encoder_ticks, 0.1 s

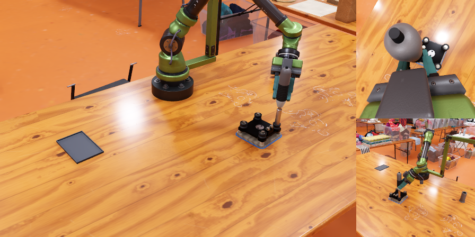R joints -46 28 -19 99 -57 64 88, 454 113 152, 40 -51 -76, -79 -62 0, 33. Camera 1199 -852 815, -68 50 -54, 59 81 1
1521,2368,1830,3179,1403,2777,3046,33

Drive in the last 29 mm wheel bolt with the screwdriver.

1522,2371,1831,3183,1405,2769,3054,0
